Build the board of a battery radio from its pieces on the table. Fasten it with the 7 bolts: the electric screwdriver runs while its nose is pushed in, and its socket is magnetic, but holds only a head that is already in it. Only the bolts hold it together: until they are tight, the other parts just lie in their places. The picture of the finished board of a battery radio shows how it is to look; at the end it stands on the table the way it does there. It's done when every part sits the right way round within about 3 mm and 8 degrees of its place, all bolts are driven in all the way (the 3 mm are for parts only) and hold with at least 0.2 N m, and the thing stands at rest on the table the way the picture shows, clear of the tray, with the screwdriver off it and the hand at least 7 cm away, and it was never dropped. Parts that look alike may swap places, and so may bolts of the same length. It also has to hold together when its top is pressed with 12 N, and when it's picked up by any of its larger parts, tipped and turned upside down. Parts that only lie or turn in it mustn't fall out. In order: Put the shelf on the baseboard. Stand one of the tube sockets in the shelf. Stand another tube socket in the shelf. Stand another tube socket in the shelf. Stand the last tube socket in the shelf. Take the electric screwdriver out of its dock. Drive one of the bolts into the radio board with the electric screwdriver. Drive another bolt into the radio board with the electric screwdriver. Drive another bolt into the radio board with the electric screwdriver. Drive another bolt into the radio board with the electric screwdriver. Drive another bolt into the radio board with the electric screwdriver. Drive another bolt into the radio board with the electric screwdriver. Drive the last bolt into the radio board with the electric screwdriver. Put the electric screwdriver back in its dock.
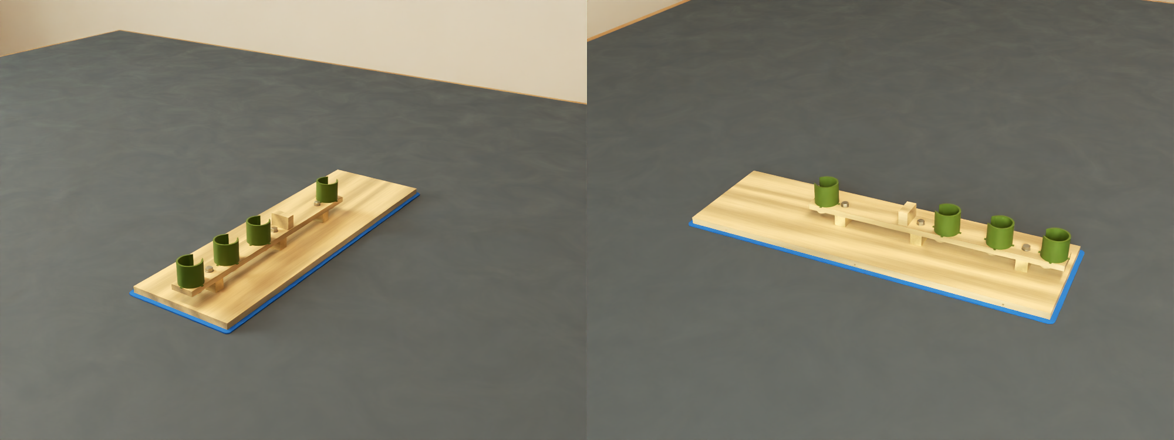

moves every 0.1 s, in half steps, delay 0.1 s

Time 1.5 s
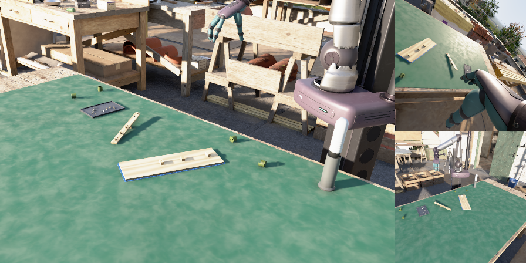C526 R532574595500600500407500463096t515488623i521606624m504606625r487607622l472604602e613486553

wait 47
B501498501
B502492504
B504484508
B506476512
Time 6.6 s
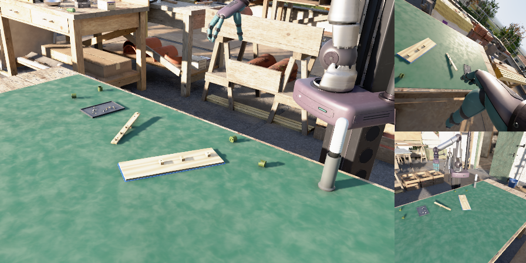C526 R530573595500600500408500462096t515488623i521606624m504606625r487607622l472604602e613486554

B508469516
B510462520
B512456523
B514450526
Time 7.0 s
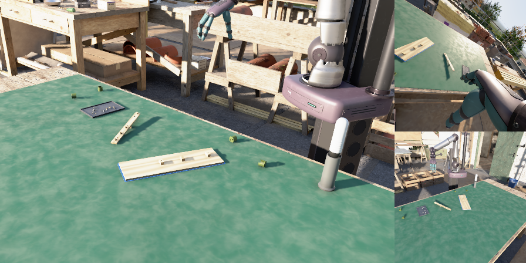C526 R520573602500600500410500457096t515488623i521606624m504606625r487607622l472604602e605486563

B515445529
B517440532
B518436533
R498500501 B519432535
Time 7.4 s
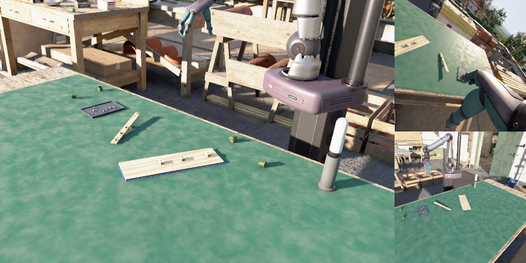C526 R501573611500600500414500450096t515488623i521606624m504606625r487607622l472604602e590486579

B520430536
B521429538
B521428538
B521428538
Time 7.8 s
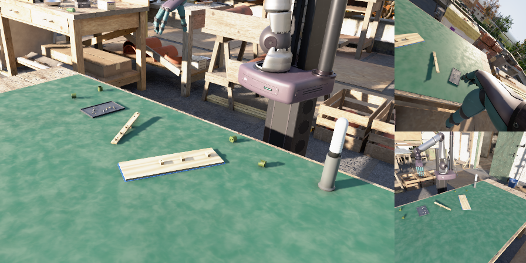C526 R476574620500600500419500441096t515488623i521606624m504606625r487607622l472604602e569486597

B520428537
B520430537
B519432536
B518436534
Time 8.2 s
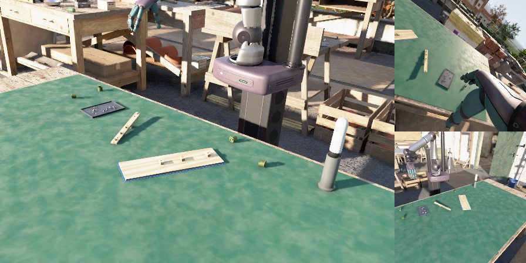C526 R450574627500600500426500433096t515488623i521606624m504606625r487607622l472604602e545486614

B517440531
B516444529
B514449526
B512455524
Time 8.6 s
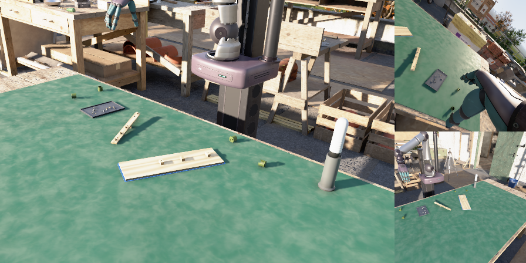C526 R428574630500600500433500426096t515488623i521606624m504606625r487607622l472604602e523486626

B510462520
B508469516
B506476512
B505483509
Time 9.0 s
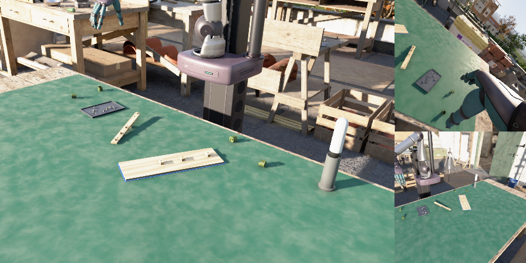C526 R415574631500600500437500423096t515488623i521606624m504606625r487607622l472604602e508486633

B503491505
hold
hold
hold
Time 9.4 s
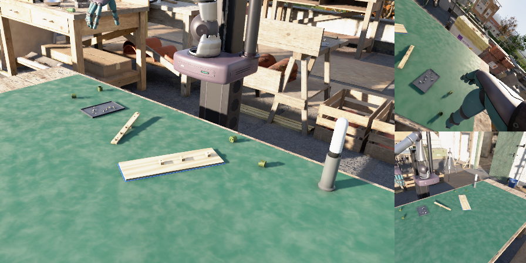C526 R412574631500600500438500422096t515488623i521606624m504606625r487607622l472604602e504486634

hold
hold
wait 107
Rm500498500
Ri498500500m500481499r500489501l500498501
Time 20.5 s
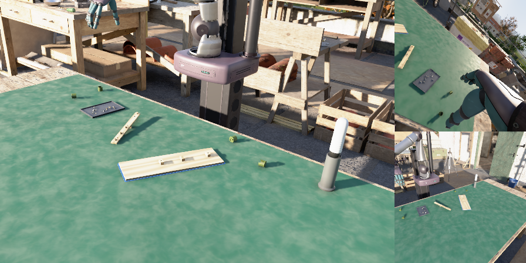C526 R412574631500600500438500422096t515488623i521606624m504606625r487607622l472604602e504486634

Ri496500500m500456485r500458494l502476507
Ri495500500m502445462r502437467l506446496
Rm502459456r503449447l507439468
Ri498500500m502483469r502477457l505461455
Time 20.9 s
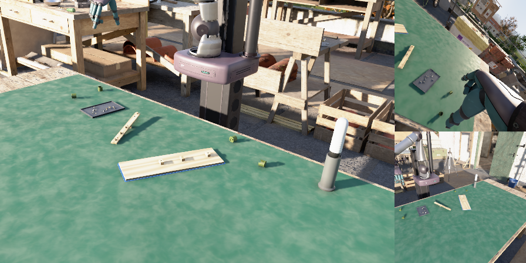C526 R412574631500600500438500422076t515488623i517605624m505552599r488550602l476562606e504486634

Rl501489465
Rm500499494r500500496l500500486
Rm500500496r500500498l501500496
Rr500500498l501500498
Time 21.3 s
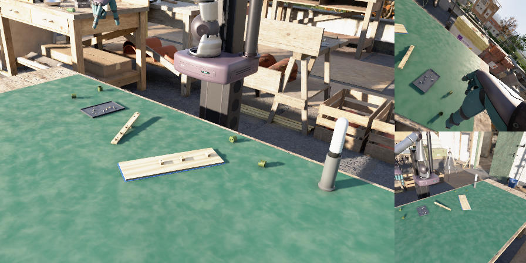C526 R412574631500600500438500422071t515488623i515605624m506544577r490539570l478538563e504486634

Rr500500498l501500498
Rr500500498
Rr500500498l500500499
Rl500501499
Rr500501499
Rr500501499l500501499
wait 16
R502500499t500504501i500496501
R506510490499500498500t500512501i500489501
R510522477498500492500t500512501i500487501
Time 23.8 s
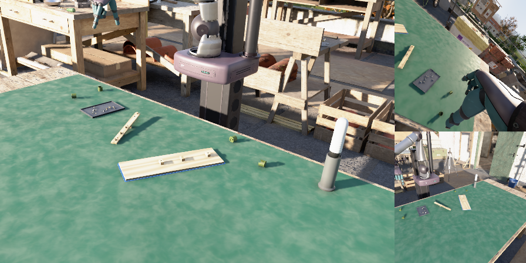C526 R412574631500600500438500422070t515489623i515604624m506544575r490540566l479539559e504486634

R517536462494502483500t500512499i500487495
R519546454492502471500t500510493i500487487
R519550450489506461500t500512486i500487483
R519550450488508455500t501511484i501490488
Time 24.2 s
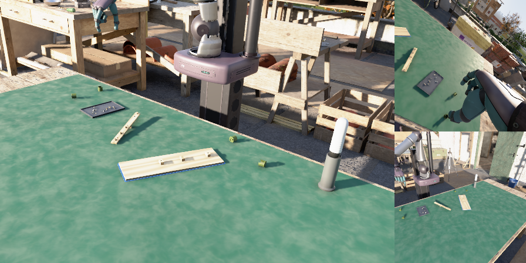C526 R414578626507600498437502422044t515505623i516585620m506544575r490540566l479539559e502486635

R517550451489512452500t501511489i501490495
R515548451490516451500t501512494i501490499
R513546455493520452500i501489500
R514544457496522453500t501510499i501495500
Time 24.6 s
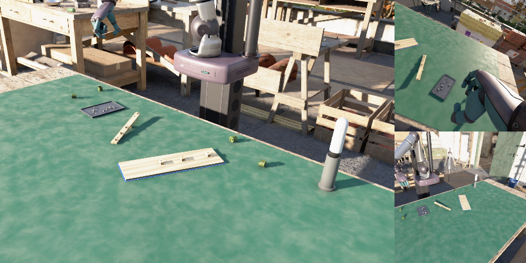C526 R418586618530595490435513425023t517520607i517571608m506544575r490540566l479539559e491488635

R515542459498524452500i501496500
R514540461500524453500t500503500i500499499
R515538463504524451500t500498499i501493497m500500498r500500499l500500499
R513538464507524452500t500506497i502486494m500500497r500500497l500500497
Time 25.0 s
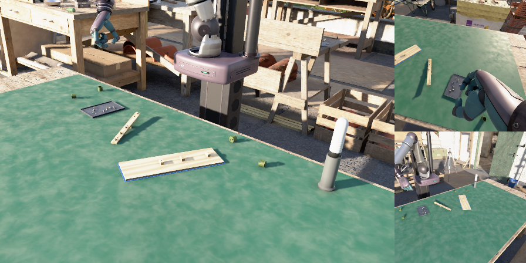C526 R421592611552584483432529433010t517529606i518565608m506544575r490540566l479539559e482491635

R513538464509524452500t502515493i504481490m500500497
R513538464512524453500i503488494m500500497r500500497l501501497
R513536464515526454500t500496503i498512506m500500502r500500502l500500502
R514536466516526456500m500500503r500500502l500500502
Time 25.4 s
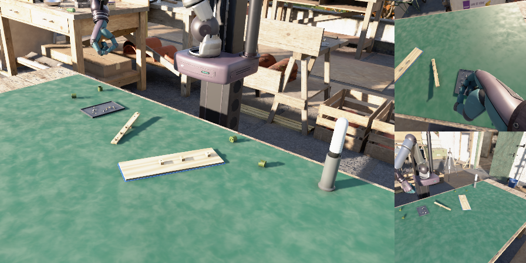C526 R423597605569569479434549443000t518538602i521550601m506544571r490540563l479540556e473494632

R514534466518526457500
R515534468519526459500r500500501l500500501
R514534470524526459500
R514532470524524459500
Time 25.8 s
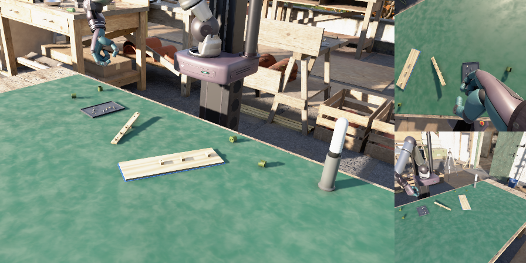C526 R425602600581553473441568457007t518531606i518564608m506544574r490540565l478540558e465499629

R514532470526524459500
R517532471527524461500
R515532472531524464500
R517532471534524465500
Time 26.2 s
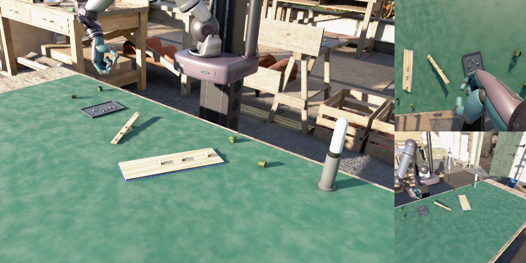C526 R427607595587538468453585474008t518531606i518564608m506544574r490540566l478539559e459503623

R515530472534524466500
R517530471535524468500
R517528471538522469500
R517528471539522471500
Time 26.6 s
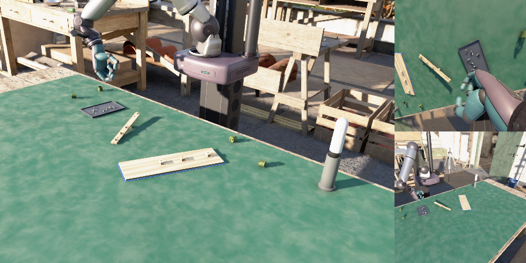C526 R430611590588528463468595495008t518531606i518564608m506544574r490540566l478539559e455508617

R515528472542522472500
R515526472543522474500
R515526472544520475500
R518526473545520479500
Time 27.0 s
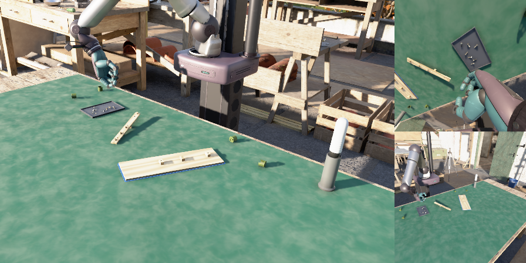C526 R432616585588522457484597519008t518531606i518564608m506544574r490540566l478539559e453512610

R517528471546518481500
R516528474547518482500
R515526472548518484500
R516526474547518487500
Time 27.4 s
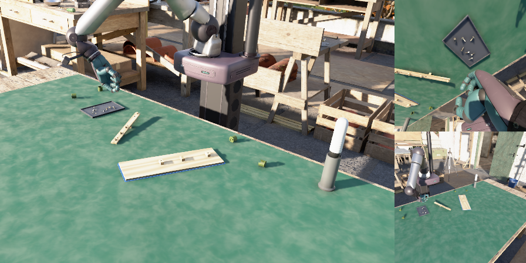C526 R434620581586523454498590543008t518531606i518564608m506544574r490540566l478539559e452517602

R518524473548518489500
R517524471550518492500
R517524471551516494500
R514524470552514496500
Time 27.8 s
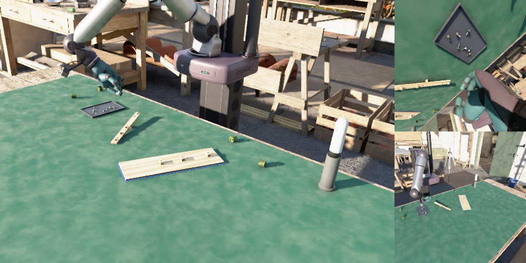C526 R436624576583530452509576564008t518531606i518564608m506544574r490540566l478539559e453521594

R515524472553514498500
R515524472552512500500
R517526471553512502500
R517528471552512505500
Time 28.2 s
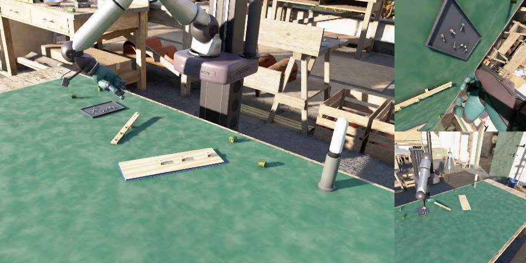C526 R438629572580541456516556581008t518531606i518564608m506544574r490540566l478539559e455526585

R517530471553512506500
R515528472552510509500
R515528472551508512500
R515530472552506514500
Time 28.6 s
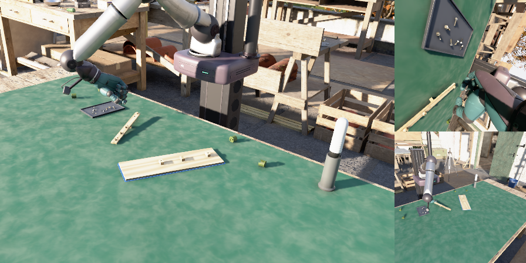C526 R440633567576554464521532593008t518531606i518564608m506544574r490540566l478539559e458532576

R513534473548506514500
R512536476543504514500
R509538482531502511500
R506534490520502508500
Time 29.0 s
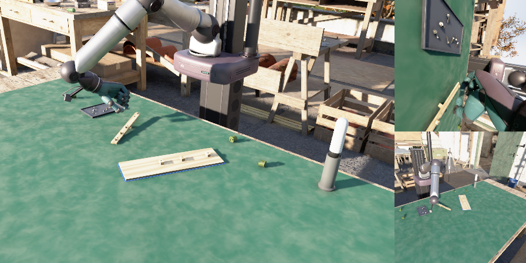C526 R442639564571567478523508597008t518531606i518564608m506544574r490540566l478539559e462540568

R504524495
R502514499
hold
hold
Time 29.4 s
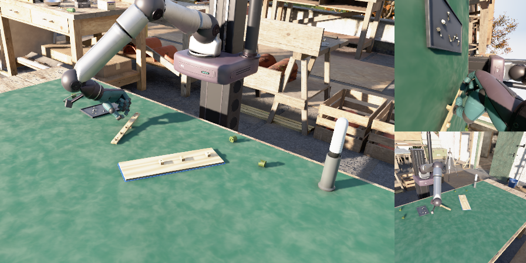C526 R442644562569571484523500597008t518531606i518564608m506544574r490540566l478539559e463545565

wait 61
R501502502
R504508503
R506514503
R509518504
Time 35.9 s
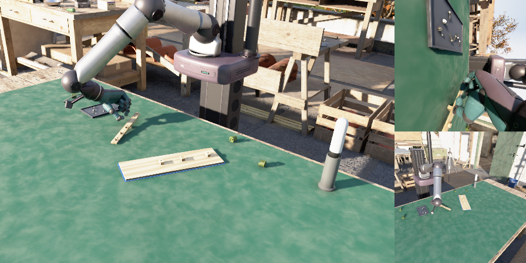C526 R442644562568571483523500597008t518531606i518564608m506544574r490540566l478539559e463545565

R509518504
R509518504500498500500
R509516504
R508512503
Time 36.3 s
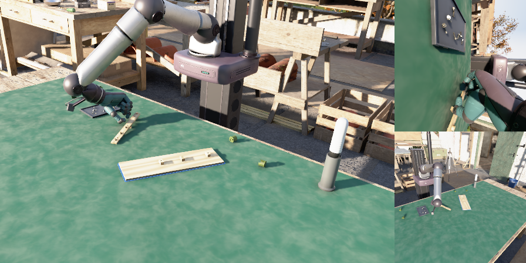C526 R444647563569571483523500597008t518531606i518564608m506544574r490540566l478539559e463546565

R510508502
R509504500
R511502499
R509500500
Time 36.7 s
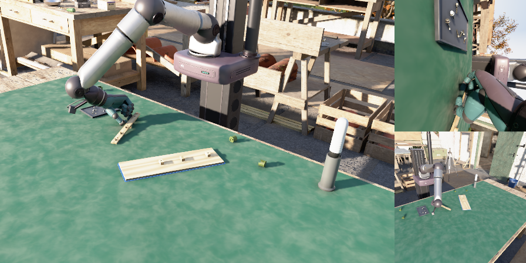C526 R445649563569571484522500597008t518531606i518564608m506544574r490540566l478539559e464547564

R509500500
R509500500
R510498502
R512496501
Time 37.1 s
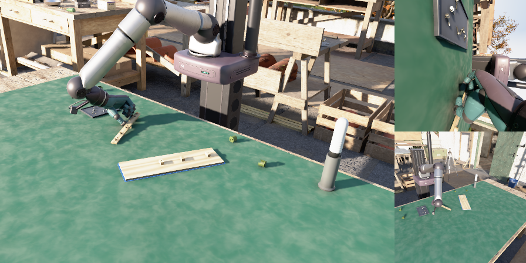C526 R446649562569571484522500597008t518531606i518564608m506544574r490540566l478539559e465547564

R512494501
R511492499
R511492499
R511492499
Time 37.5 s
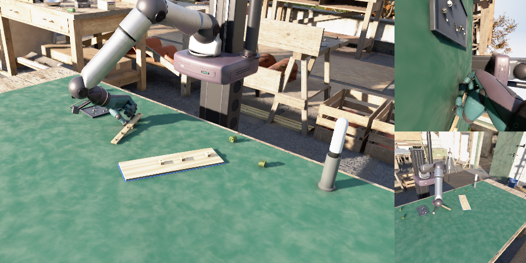C526 R448649562569571484522500597008t518531606i518564608m506544574r490540566l478539559e465546564

R512492498
R512492498
R512494498
R512496498
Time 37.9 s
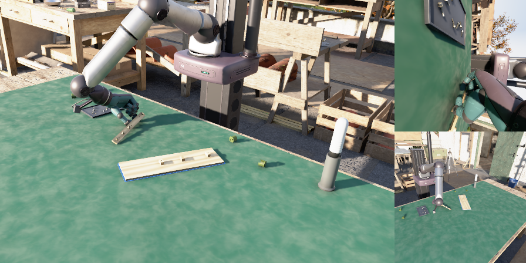C526 R450648562569571484522500597008t518531606i518564608m506544574r490540566l478539559e467544563

R513498500
R513498500
R513498500
R513498500
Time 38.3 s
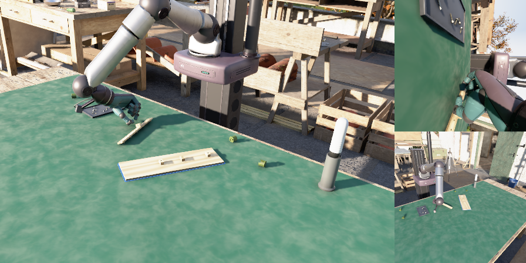C526 R452647561569571484522500597008t518531606i518564608m506544574r490540566l478539559e468543563

R515498499
R515498499
R511492499
R504484500
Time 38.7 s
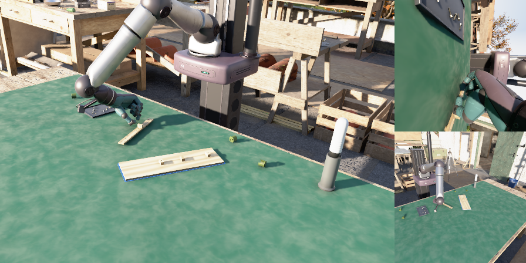C526 R454647561569571484522500597008t518531606i518564608m506544574r490540566l478539559e469542563

R498476501
R495472503
R494470505
R494470505
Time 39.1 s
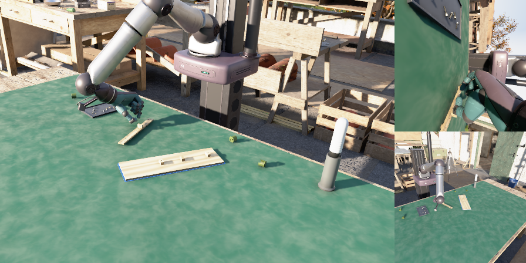C526 R454644561569571484522500597008t518531606i518564608m506544574r490540566l478539559e470540563

R496476505
R497484504
hold
hold
